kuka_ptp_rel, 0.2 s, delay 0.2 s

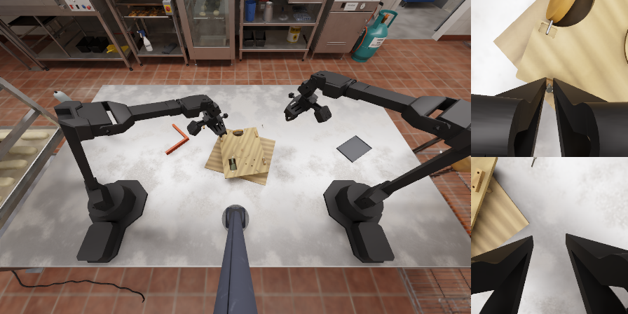R joints 34 5 100 1 65 -7, 398 -240 903, 13 11 -99, 64 -77 0, 30. L joints 51 26 84 1 58 -10, 374 70 827, 11 -17 -98, -87 -49 -1, 6. Head 0 60. Camera -93 0 1412, 50 0 -87, 0 -100 0

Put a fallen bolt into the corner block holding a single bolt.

L: PTP_REL {A1 -0.04, A2 0.29, A3 -0.43, A4 0.00, A5 0.18, A6 -0.08}
L: GRIP(0.0)
